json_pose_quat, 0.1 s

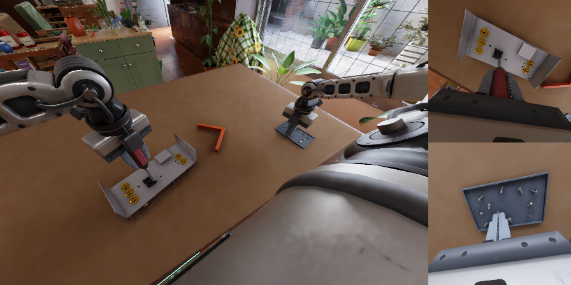R 300 -580 15, 0 0 -100, -99 -11 0, 2. L 385 9 167, 0 1 -100, 41 -91 -1, 28. Base. Head -33 50. Camera 104 -42 482, 54 -35 -76, -55 -84 0
{"right": {"position": [0.300, -0.580, 0.015], "rotation": [0.003, -0.745, 0.667, -0.001], "gripper": 0.002}, "left": {"position": [0.385, 0.009, 0.167], "rotation": [0.003, -0.978, -0.208, -0.001], "gripper": 0.028}, "base": [0.000, 0.000, 0.000], "head": [-0.578, 0.872]}

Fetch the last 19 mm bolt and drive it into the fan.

{"right": {"position": [0.300, -0.579, 0.015], "rotation": [0.003, -0.745, 0.667, 0.000], "gripper": 0.000}, "left": {"position": [0.385, 0.009, 0.161], "rotation": [0.001, -0.978, -0.209, -0.001], "gripper": 0.000}, "head": [-0.575, 0.870]}
